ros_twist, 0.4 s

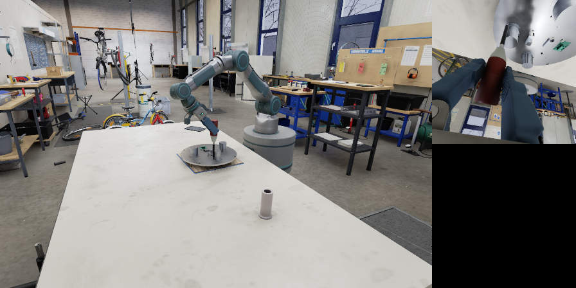R 502 224 196, -63 -1 -77, 0 -100 1, 37. Base. Camera 941 1300 530, -37 -87 -33, -92 39 1

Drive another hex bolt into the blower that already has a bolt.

twist: {linear: {x: -0.010, y: -0.012, z: -0.021}, angular: {x: 0.00, y: 0.00, z: 0.00}}
gripper: {position: 0.027}
cmd_vel: {linear: {x: 0.000, y: 0.000}, angular: {z: 0.000}}
